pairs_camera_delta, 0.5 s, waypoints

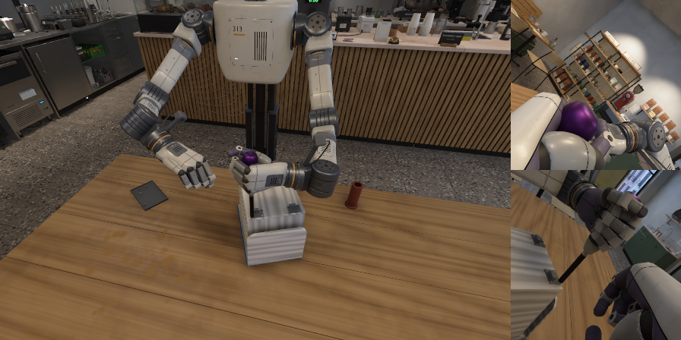R -133 48 650, 29 85 44, 79 5 -61, 3, tips 18 33 106, 18 60 108, 6 44 74, -10 41 66, -21 39 60. L -59 -35 598, -78 -45 43, 61 -42 67, 0, tips 36 -65 102, 20 -35 72, 6 -34 71, -9 -32 64, -22 -31 61. Base. Camera 712, 0 -79 -62

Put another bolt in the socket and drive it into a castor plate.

R: position x=+0 y=+1 z=+0 rotation rx=+0.1 ry=+0.0 rz=+0.0 grip=-1 thumb thumb_x=+0 thumb_y=+0 thumb_z=+0 index index_x=+0 index_y=+0 index_z=+0 middle middle_x=+0 middle_y=+0 middle_z=+0 ring ring_x=+0 ring_y=+0 ring_z=-1 little little_x=+0 little_y=+0 little_z=+0 | L: position x=+0 y=+5 z=+4 rotation rx=+0.7 ry=-0.2 rz=+0.4 thumb thumb_x=-3 thumb_y=-5 thumb_z=-3 index index_x=+2 index_y=-7 index_z=-18 middle middle_x=+2 middle_y=-11 middle_z=-14 ring ring_x=-1 ring_y=-10 ring_z=-9 little little_x=+0 little_y=-9 little_z=-12 | base forward=+0 left=+0 turn_left=+0.0
